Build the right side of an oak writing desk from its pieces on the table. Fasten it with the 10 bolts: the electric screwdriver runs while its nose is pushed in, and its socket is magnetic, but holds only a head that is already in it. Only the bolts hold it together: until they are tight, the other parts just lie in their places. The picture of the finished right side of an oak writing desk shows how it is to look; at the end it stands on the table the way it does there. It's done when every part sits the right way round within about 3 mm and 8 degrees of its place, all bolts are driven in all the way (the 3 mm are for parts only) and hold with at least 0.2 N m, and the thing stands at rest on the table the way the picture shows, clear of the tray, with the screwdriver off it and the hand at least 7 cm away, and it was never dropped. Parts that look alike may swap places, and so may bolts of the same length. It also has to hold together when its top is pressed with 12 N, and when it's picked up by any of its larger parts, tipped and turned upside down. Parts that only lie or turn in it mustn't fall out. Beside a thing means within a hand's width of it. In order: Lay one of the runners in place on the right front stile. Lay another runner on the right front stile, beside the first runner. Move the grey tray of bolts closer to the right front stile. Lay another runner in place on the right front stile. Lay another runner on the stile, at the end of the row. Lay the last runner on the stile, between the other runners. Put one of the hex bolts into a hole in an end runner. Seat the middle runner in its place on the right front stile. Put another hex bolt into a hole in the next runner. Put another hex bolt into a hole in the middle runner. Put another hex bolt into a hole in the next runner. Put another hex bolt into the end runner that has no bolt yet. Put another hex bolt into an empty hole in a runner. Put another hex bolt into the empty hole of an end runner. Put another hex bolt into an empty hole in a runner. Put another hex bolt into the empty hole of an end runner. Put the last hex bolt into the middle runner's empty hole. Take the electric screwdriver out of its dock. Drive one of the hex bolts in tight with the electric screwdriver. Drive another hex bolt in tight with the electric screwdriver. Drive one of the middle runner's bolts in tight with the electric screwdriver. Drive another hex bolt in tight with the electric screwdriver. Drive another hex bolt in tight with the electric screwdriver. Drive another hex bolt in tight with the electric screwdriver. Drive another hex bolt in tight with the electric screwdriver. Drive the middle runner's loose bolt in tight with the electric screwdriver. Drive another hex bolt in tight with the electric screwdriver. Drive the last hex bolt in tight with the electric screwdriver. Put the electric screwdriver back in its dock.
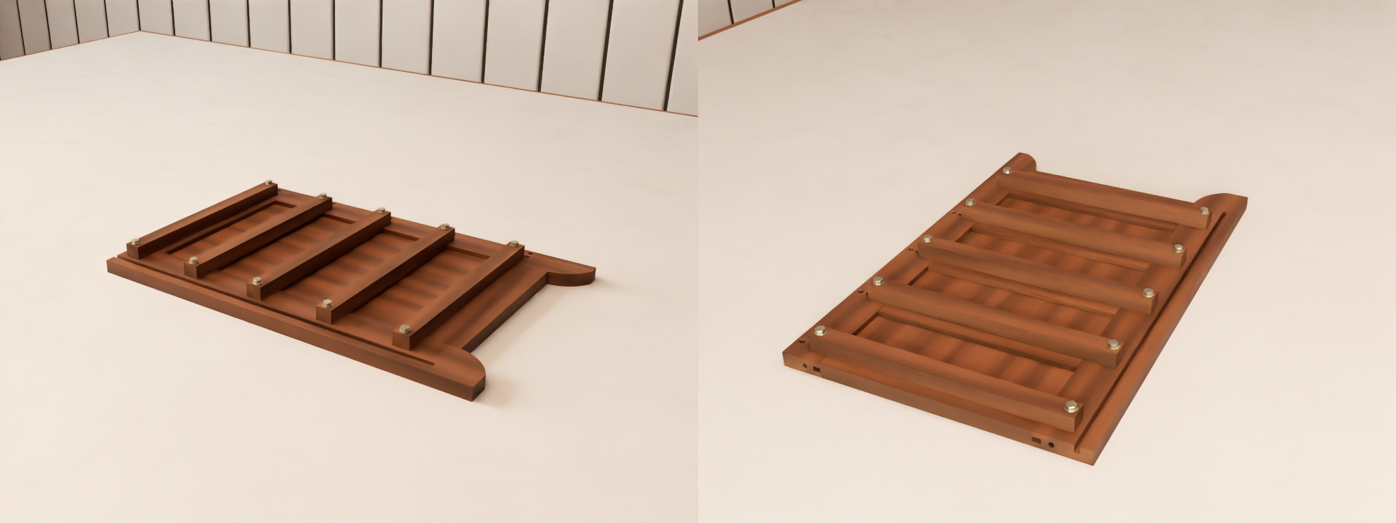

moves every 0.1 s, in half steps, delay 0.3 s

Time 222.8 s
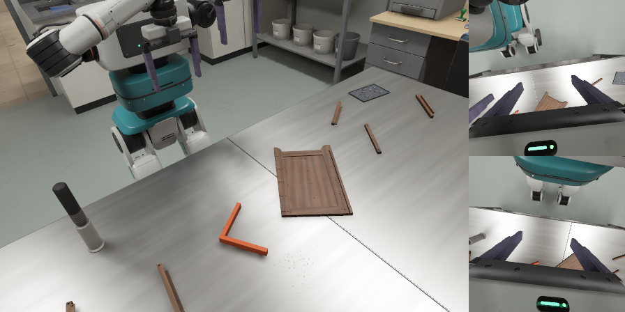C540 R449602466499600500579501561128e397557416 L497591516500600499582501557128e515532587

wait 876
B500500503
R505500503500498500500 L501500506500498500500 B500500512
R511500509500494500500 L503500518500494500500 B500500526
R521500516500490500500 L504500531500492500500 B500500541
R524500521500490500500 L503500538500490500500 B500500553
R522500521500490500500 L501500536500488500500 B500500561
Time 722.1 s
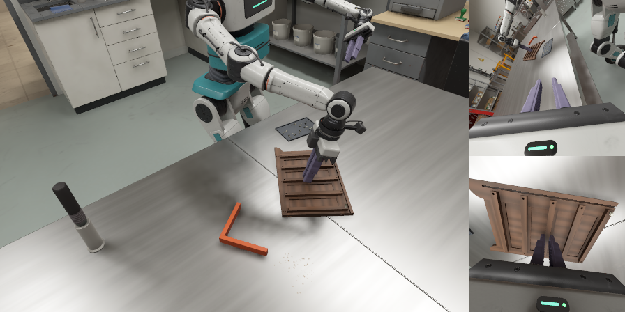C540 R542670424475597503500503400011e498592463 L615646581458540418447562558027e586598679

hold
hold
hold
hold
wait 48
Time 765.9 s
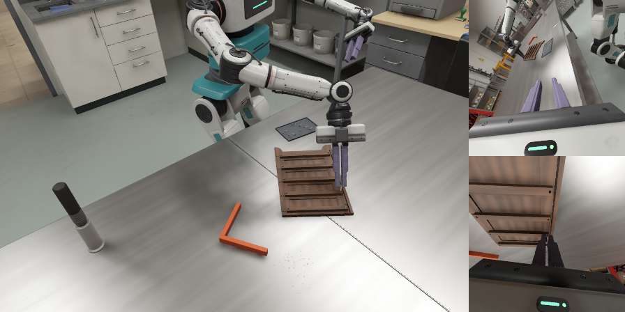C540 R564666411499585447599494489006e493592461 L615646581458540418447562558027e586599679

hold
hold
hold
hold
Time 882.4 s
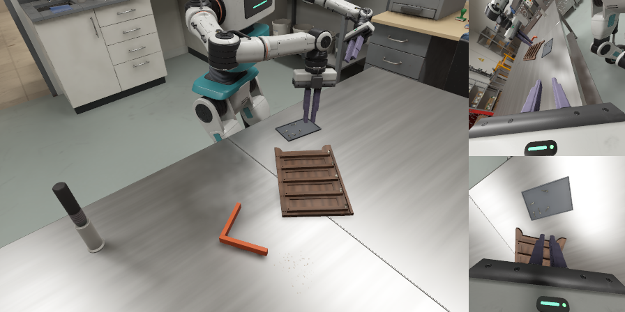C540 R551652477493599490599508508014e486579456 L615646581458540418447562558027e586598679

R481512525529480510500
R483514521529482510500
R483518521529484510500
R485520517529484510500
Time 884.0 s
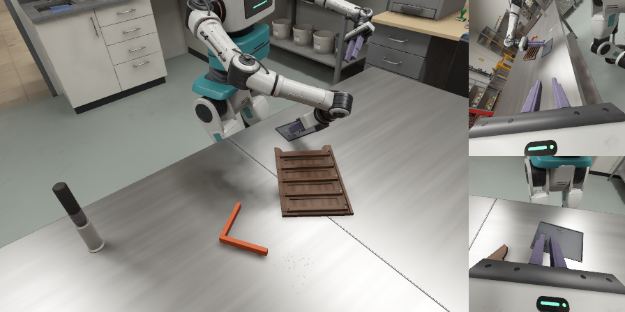C540 R541669488459569560582498558014e499599466 L615646581458540419447562558027e586598679

hold
hold
hold
hold
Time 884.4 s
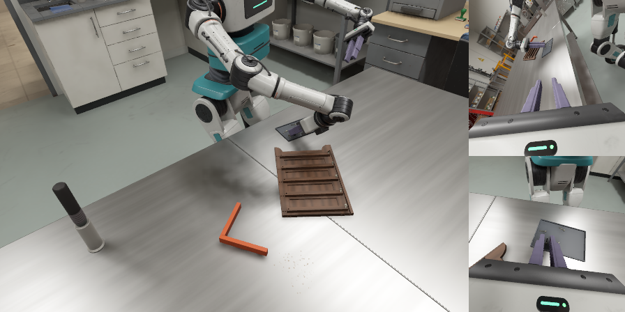C540 R541671488458568560581498558014e500601467 L615646581458540418447562558027e586598679

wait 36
R500500500500500500496
hold
R503500500
R504500502500500500506
hold
R501504502
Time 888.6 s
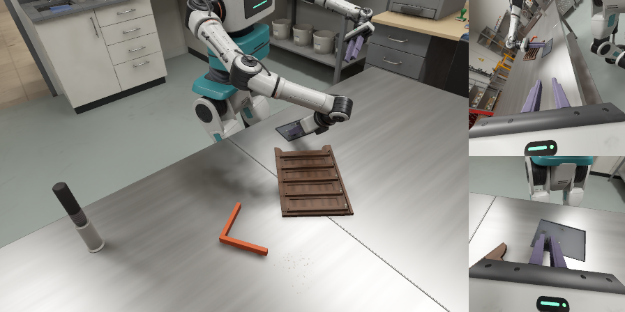C540 R541671487459569560581498558009e500600467 L615646581458540418447562558027e586598679

R501506502
R500506500
R500504500
hold
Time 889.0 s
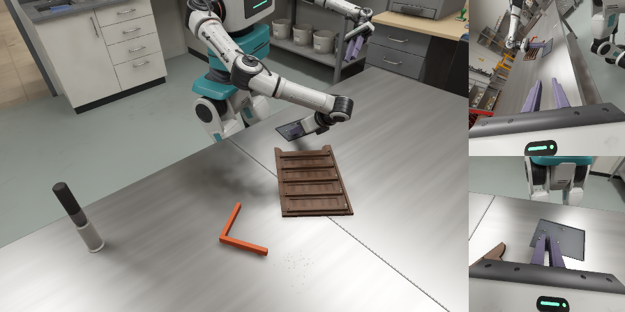C540 R542672488459569560581498558010e501601468 L615646581458540418447562558027e586598679

hold
R500500500500500500490
hold
hold
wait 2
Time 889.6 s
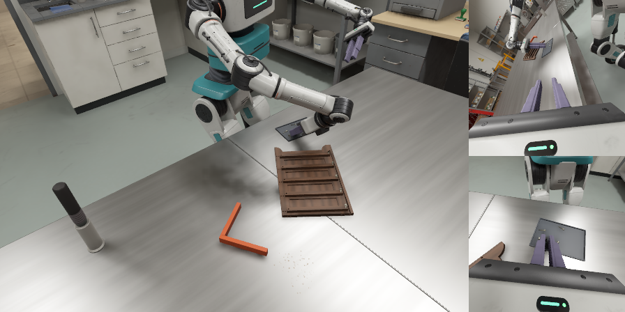C540 R542672488459569560581498558010e501601468 L615646581458540418447562558027e586598679

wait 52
R500494500499500498500
R497472500498500497500
R497452492492500493500
R492444473482500486500
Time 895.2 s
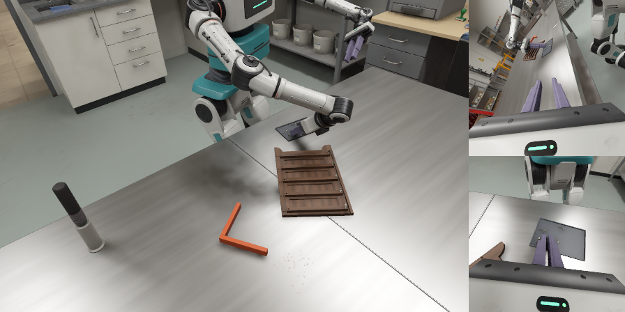C540 R542672488459569560581498558006e500601467 L615646581458540418447562558027e586598679

R488444453472498481500
R487456439471498480500
R485470430471498480500
R486482427471500480500
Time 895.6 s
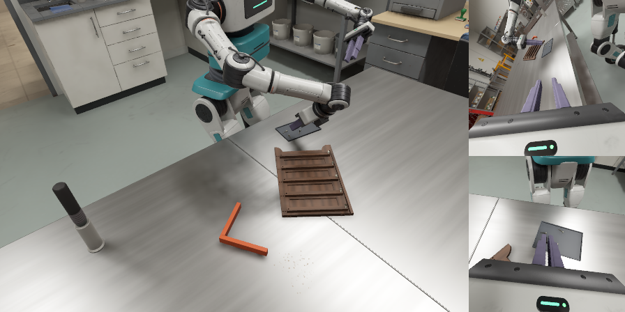C540 R540662484465578551581498559006e489592459 L615646581458540418447562558027e586598679

R483490427471498480500e438470483
R483496427471498480500
R483496427471498480500
R483496424470498481500
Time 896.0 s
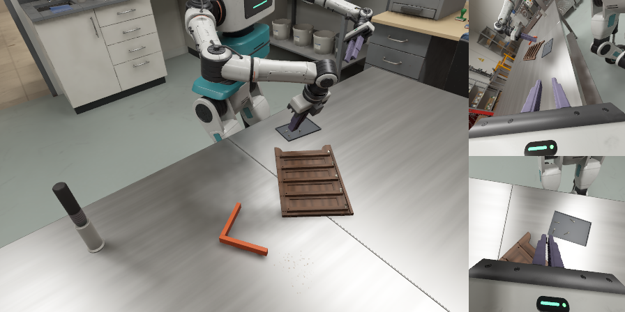C540 R537656469478592531580499560006e475584454 L615646581458540418447562558027e586599679

R483496424468500479500
R483498427470500478500
R483500427471498480500
R483502424470498481500
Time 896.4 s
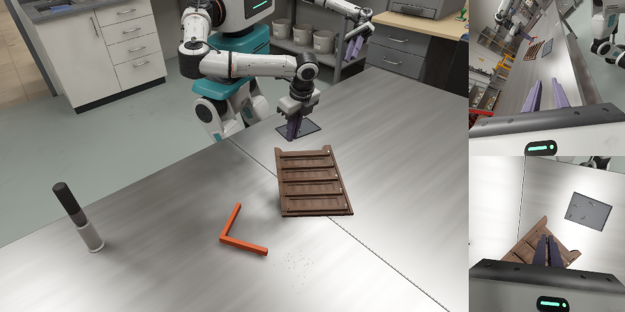C540 R533655455491599512579500561006e464582453 L615646581458540418447562558027e586599679

R482502422468498479500
R480504424470498478500
R482508425470498478500
R483512427470500478500
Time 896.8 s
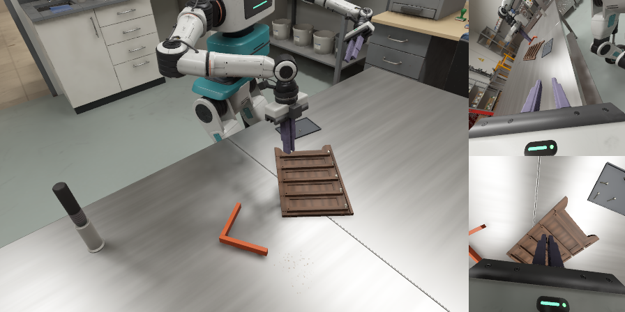C540 R529655436509599486579502562006e447580455 L615646581458540418447562558027e586599679

R485516433471500480500
R487520442474498483500
R488524453479498486500
R493530472486500488500
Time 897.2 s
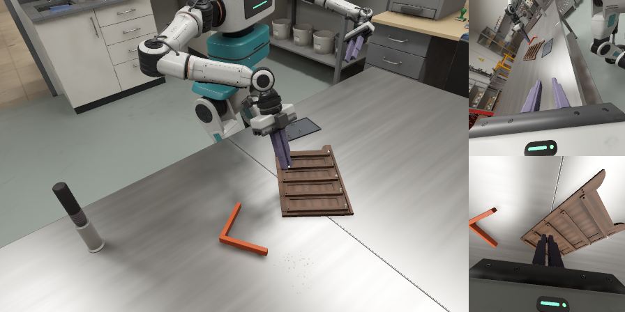C540 R525657422523591466578503562006e437580457 L615646581458540418447562558027e586599679

R497530487491500492500
R499524496
R499518498
hold
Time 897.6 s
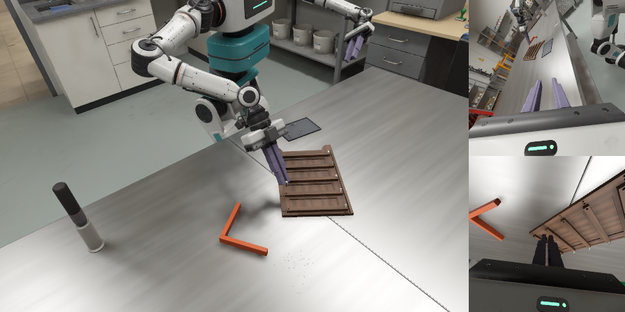C540 R523662412534582453578504562006e433581459 L615646581458540418447562558027e586599679

hold
hold
hold
hold
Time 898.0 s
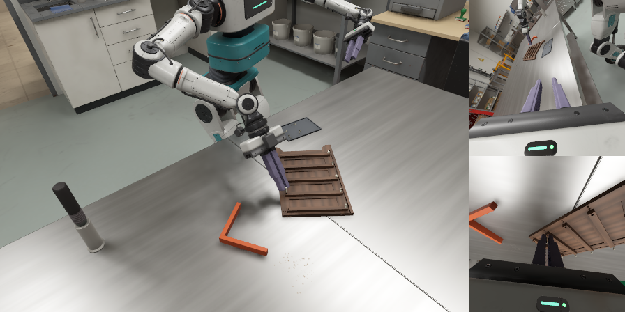C540 R522666411535580452578504563006e433582459 L615646581458540418447562558027e586599679

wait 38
R502502499
R502508499
R501510502
R501506502
hold
R500502500
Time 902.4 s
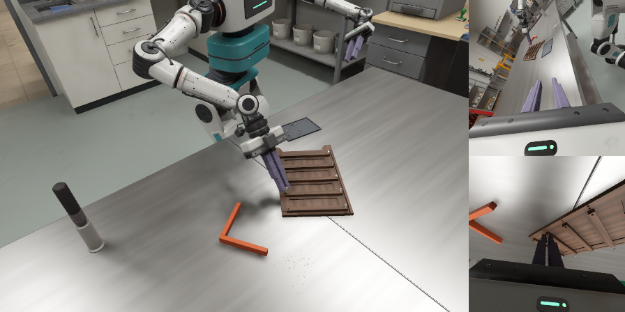C540 R522667411535580452578504563006e433582459 L615646581458540418447562558027e586599679

R502504499
hold
R501502502
R500502503
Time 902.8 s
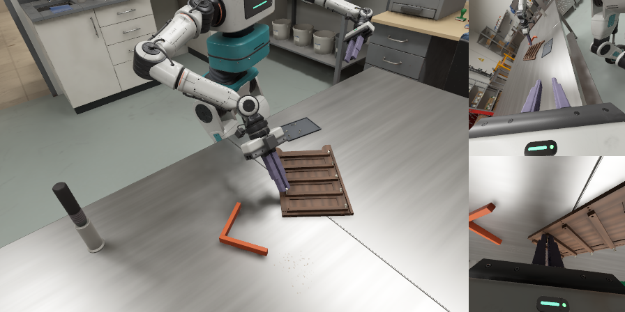C540 R523668411535580452578504562006e434582459 L615646581458540418447562558027e586599679

R497504502
R497502500
R498502497
R500502497
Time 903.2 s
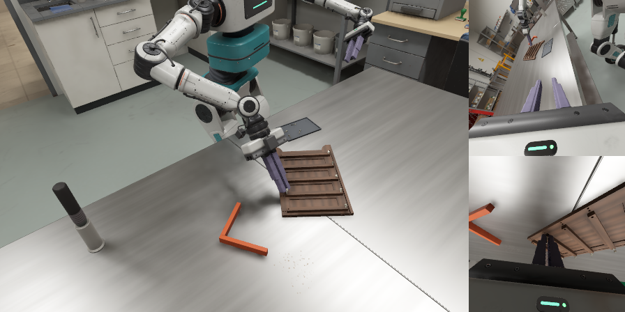C540 R523668411535580452578504563006e434582459 L615646581458540418447562558027e586599679

R502504499
R503504500
hold
hold
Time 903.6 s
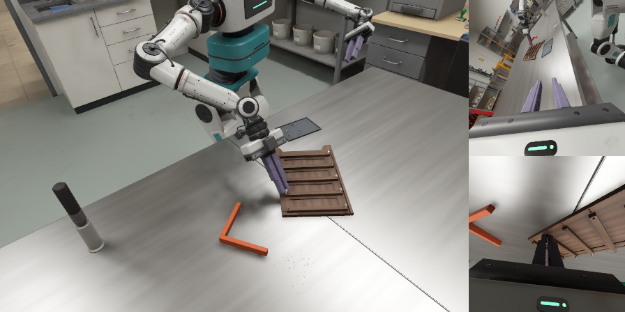C540 R523669411535580452578504563006e434583459 L615646581458540418447562558027e586599679

R498500501
hold
hold
Re494518505
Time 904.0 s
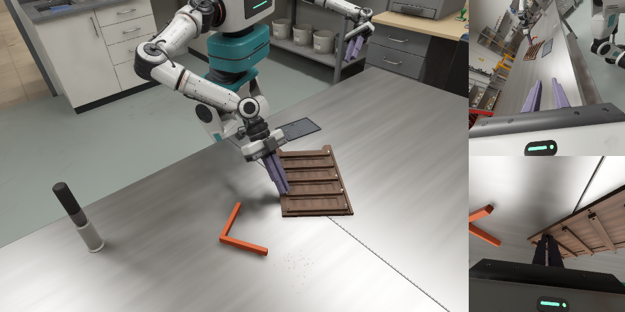C540 R523670411535580452578504563006e434583459 L615646581458540418447562558027e586599679

hold
hold
hold
hold
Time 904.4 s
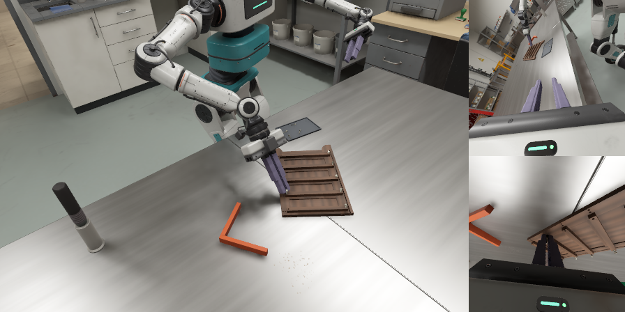C540 R523670412535581452578504562006e433585459 L615646581458540419447562558027e586599679

hold
hold
hold
hold
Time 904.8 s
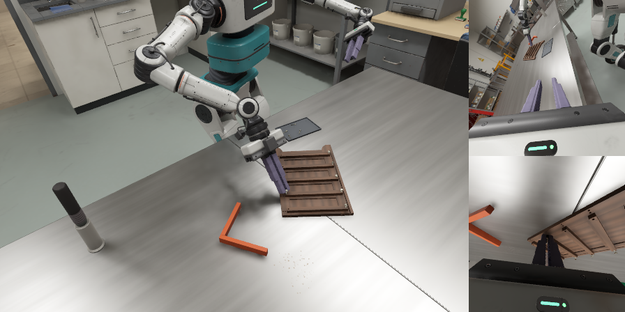C540 R523670411535580452578504562006e433585459 L615646581458540418447562558027e586599679

hold
hold
hold
hold
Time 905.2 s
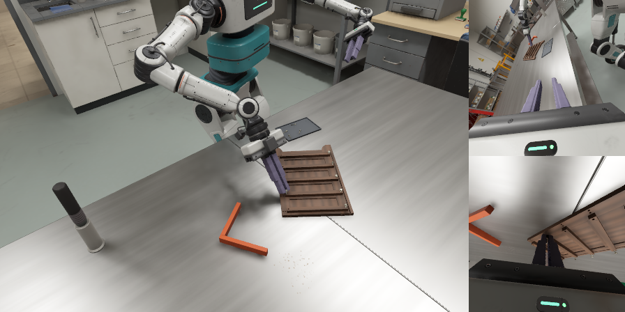C540 R523670411535580452578504562006e433585459 L615646581458540418447562558027e586599679

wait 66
R500500500500500500515
R500500500500500500508
hold
hold
hold
R500486500498504501500
R501462502498508504500
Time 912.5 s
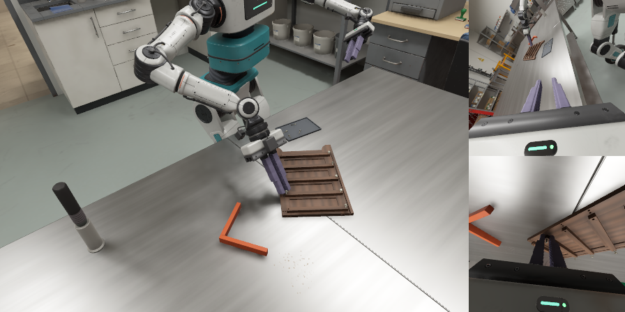C540 R523670411535580452578504562014e433585459 L615646581458540418447562558027e586599679

R503444508497514510500
R504440518495524517504
R505448532492530519500
R506458546489532519500
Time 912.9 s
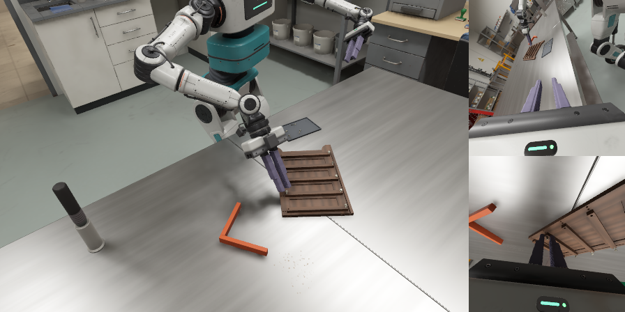C540 R523666412532580450580505560014e433584459 L615646581458540418447562558027e586599679

R507468553488534517500
R507476558486534514497
R508482562484534512500
R509486567486534511500e601522499
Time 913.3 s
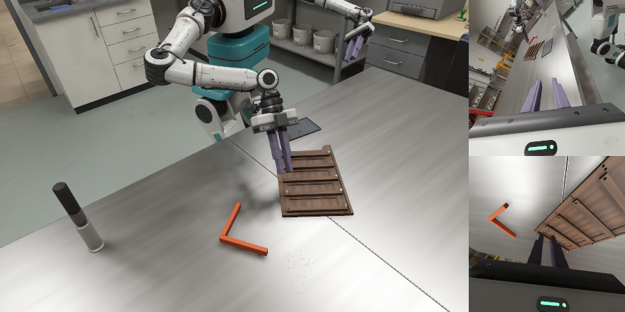C540 R524653420508580440590521539018e447589455 L615646581458540419447562558027e586599679

R509492567486534508507e602508503
R510496564487530506500e599488506
R512498564488528504500e605450507
R511496568488530501500e616424515
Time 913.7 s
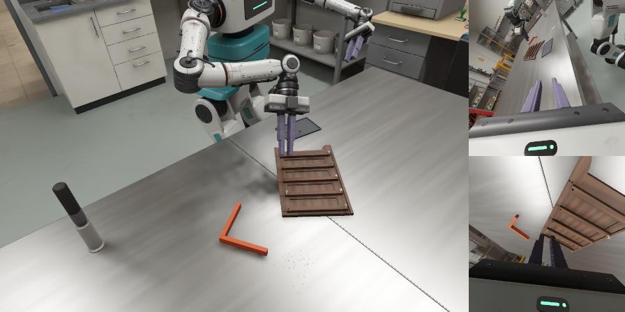C540 R526650432488573433594530516015e463593455 L615646581458540419447562558027e586599679

R507496573486534498500e618428529
R505500577486536496500e606450541
R506502579487536493500e593468546
R506504579490536490500e578480548
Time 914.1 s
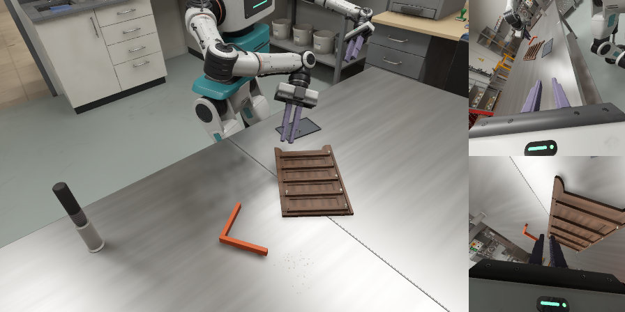C540 R529649449468564430594533488015e493580459 L615646581458540419447562558027e586598679

R508506581491536489500e564488546 Le500506503
R509510579493534485500e558490544
R511516578493534485500e549492543
R510522577495534484500e546488545
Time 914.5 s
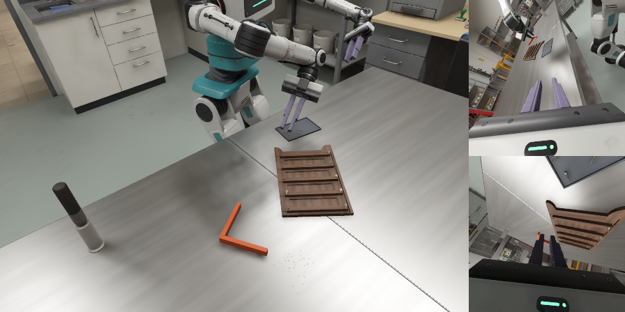C540 R531649467453560435588525459015e512575470 L615646581458540418447562558027e586598679

R508536575498534484500e539496543 Le500502500
R508546562500532484500
R506550546500528484500
R501550527500526487500
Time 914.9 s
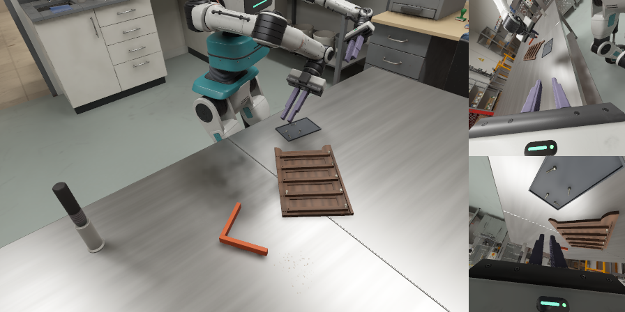C540 R533653484445562445577512437015e522573480 L615646581458540418447563558027e586598679

R498550514500522490500
R501542504501514492500
R501536502501508494500
R501526502
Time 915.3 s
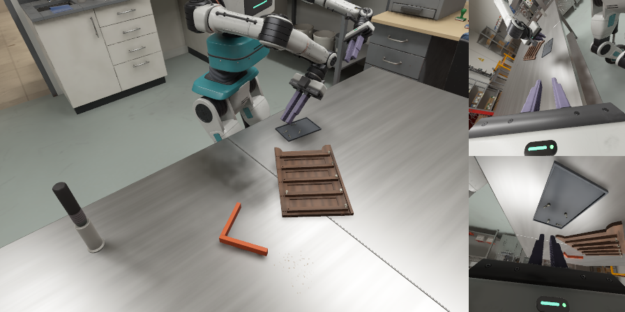C540 R534664493440568457562504421015e523581482 L615646581459540418447563558027e586598679

R501518502
hold
hold
R502500499
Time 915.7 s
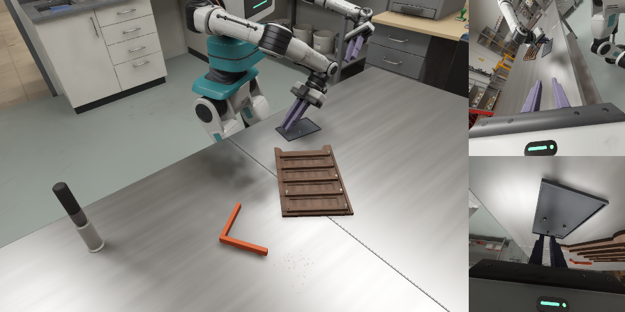C540 R534671493440570460557503418015e523584482 L615646581458540418447562558027e586599679

hold
hold
hold
hold
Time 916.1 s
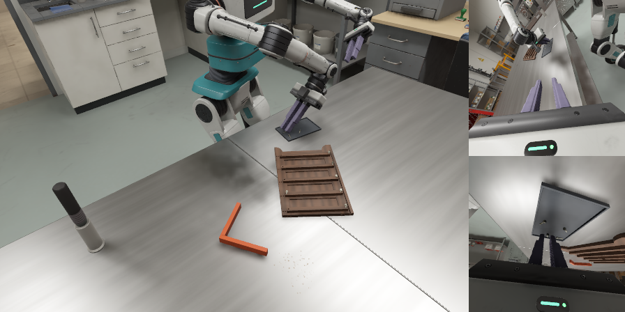C540 R534672493440570460558503418015e523585482 L615646581458540418447562558027e586599679

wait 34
R500502500
R500504500500500500485
hold
hold
hold
hold
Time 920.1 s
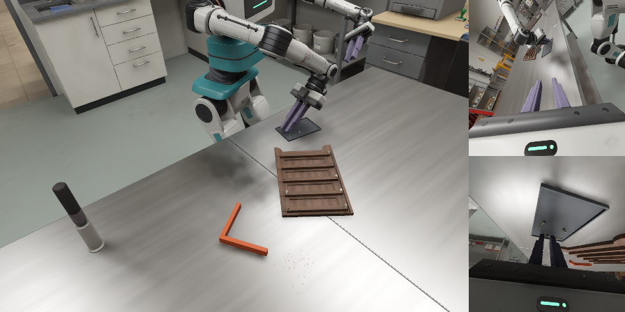C540 R534672493440570460558503418015e524585483 L615646581458540418447562558027e586599679

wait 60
R500486500502500499500
R499462498501502494500
R496446482503506485500
R495442461507510477500
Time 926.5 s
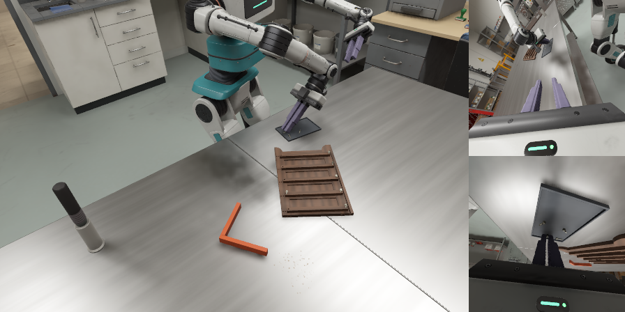C540 R534671493441570460558503418006e523584482 L615646581458540418447562558027e586599679

R491450441509512470500
R492466425508514468500
R491478418508514468500
R491486415508512468500e389472447
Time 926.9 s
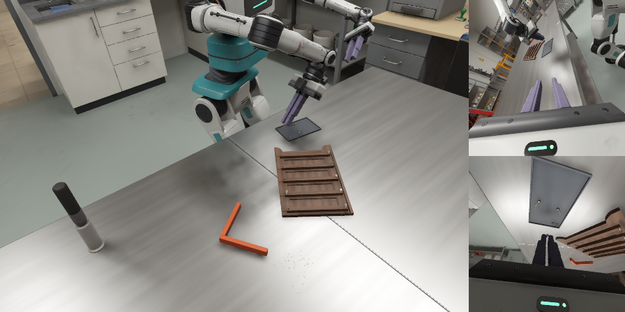C540 R533660487450579466554498416006e516575473 L615646581458540418447562558027e586599679

R490490413508512468500
R490492413508512468500
R489496412507512467500
R489500412507512467500
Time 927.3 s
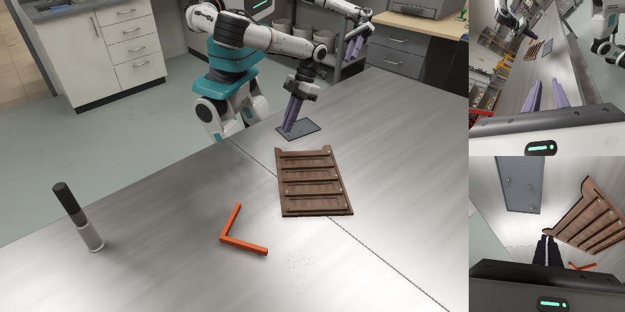C540 R531656469468592476543491410006e492566459 L615646581458540418447563558027e586599679

R492500412507512467500
R492500412508512465500
R490502413508512465500
R490502413507512467500
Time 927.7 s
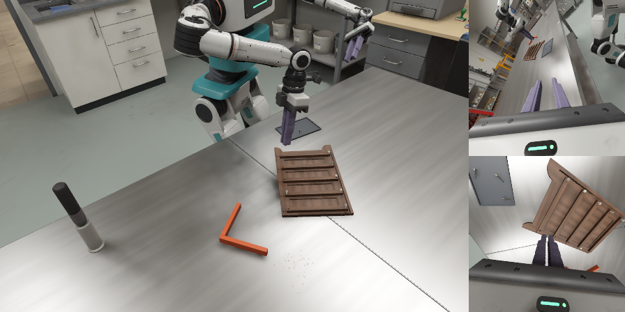C540 R528655447494599485530487406006e461568453 L615646581458540418447563558027e586599679

R489502415507512467500
R489502415507512467500
R490504416508512465500
R491506415508512465500
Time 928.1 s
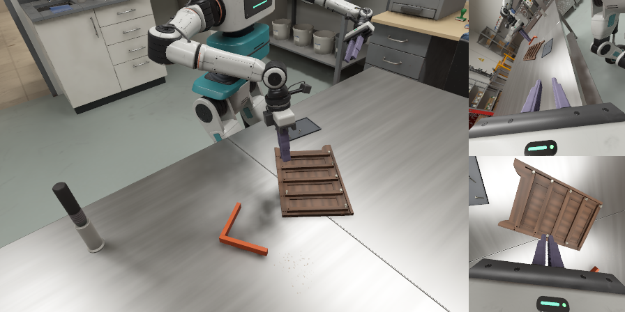C540 R526655427518598491518487402006e445572455 L615646581458540418447562558027e586598679

R491510418508512468500
R493514424505512471500
R495518433505510473500
R497522444504508476500
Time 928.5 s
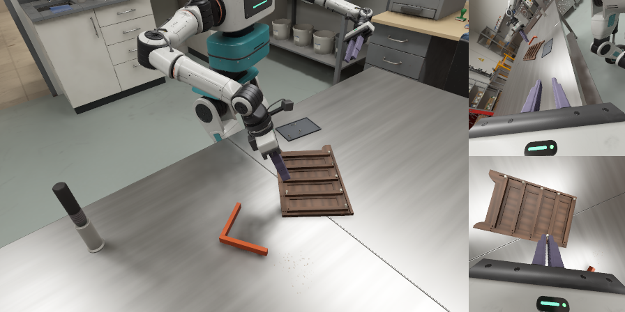C540 R523657409542591495506492401006e439575456 L615646581458540418447562558027e586598679

R498526458504508482500
R497530477501506489500
R498528491499502493500
R502520499
